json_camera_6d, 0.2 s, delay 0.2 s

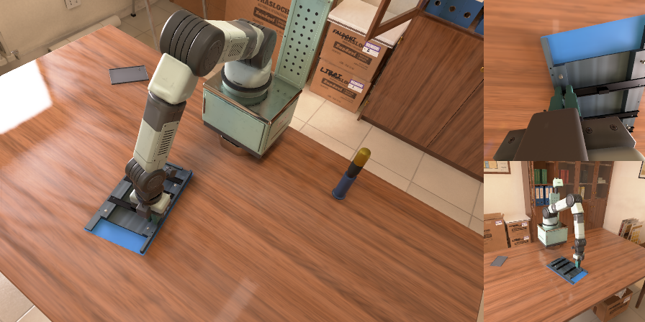R -256 164 993, -12 61 79, -93 -35 13, 9. Camera 1703, 12 -62 -78
{"arm": {"position": [-0.256, 0.164, 0.993], "rotation": [-0.356, 0.715, -0.602, -0.927, -0.350, 0.132], "gripper": 0.009}}

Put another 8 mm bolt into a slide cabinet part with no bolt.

{"arm": {"position": [-0.255, 0.163, 0.991], "rotation": [-0.356, 0.715, -0.602, -0.927, -0.350, 0.133], "gripper": 0.013}}
